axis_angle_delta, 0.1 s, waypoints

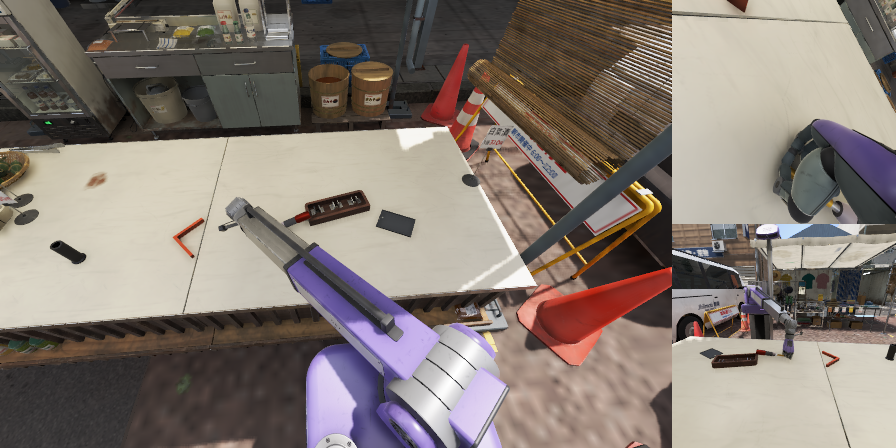R 639 423 758, -30 -24 -92, 92 17 -34, 0, tips 18 42 103, 20 54 102, 7 32 74, -8 29 67, -18 31 60. Base. Head -5 54. Camera 29 166 1653, 58 -5 -81, -9 -100 0

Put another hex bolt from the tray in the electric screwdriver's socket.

rotation: 0.64 -0.76 0.13 7.8; gripper: 0.0; thumb: 0.0 -0.1 0.0; index: 0.0 0.0 0.1; middle: 0.0 0.0 0.0; ring: 0.0 0.0 -0.2; little: 0.0 0.0 -0.1
base: 0.0 -0.1 0.0
